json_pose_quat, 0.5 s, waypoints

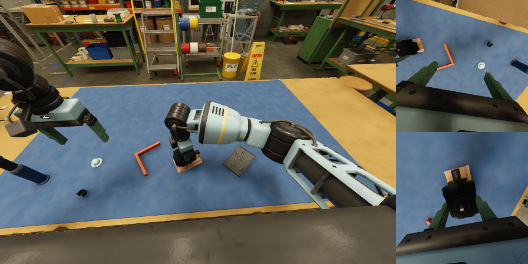R 475 33 854, 0 0 -100, -93 -37 0, 61. L 427 310 1043, 0 0 -100, 0 100 0, 110. Base. Head -4 50. Camera 172 -5 1348, 64 -5 -77, -7 -100 0
{"right": {"position": [0.475, 0.033, 0.854], "rotation": [0.001, 0.826, -0.563, 0.003], "gripper": 0.061}, "left": {"position": [0.427, 0.310, 1.043], "rotation": [0.001, 0.001, -1.000, -0.001], "gripper": 0.110}, "base": [0.000, 0.000, 0.000], "head": [-0.071, 0.872]}

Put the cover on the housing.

{"right": {"position": [0.475, 0.033, 0.851], "gripper": 0.051}, "left": {"rotation": [0.000, 0.001, -1.000, -0.001]}}
